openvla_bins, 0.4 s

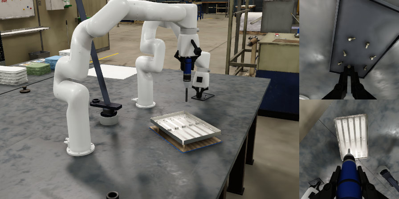R 181 -164 1495, 1 95 32, -93 12 -34, 38. L 331 -35 2085, -12 99 11, 91 15 -39, 7. Camera 1432, -1 -95 -32

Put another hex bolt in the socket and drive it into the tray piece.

141 117 110 129 164 139 3 128 128 128 128 128 128 1
